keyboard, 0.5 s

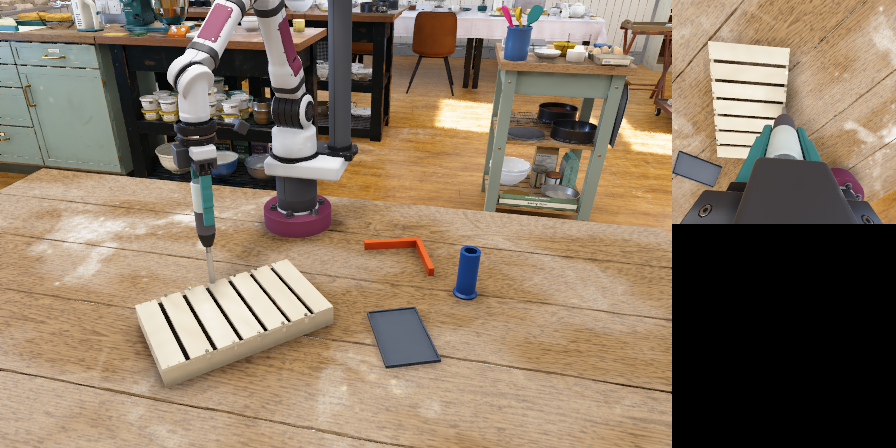R -240 425 837, -3 100 -1, -50 -1 86, 35. Camera 1376, 0 47 88, 100 0 0

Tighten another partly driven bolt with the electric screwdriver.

> a18 f1 s10 i3 l5 x34
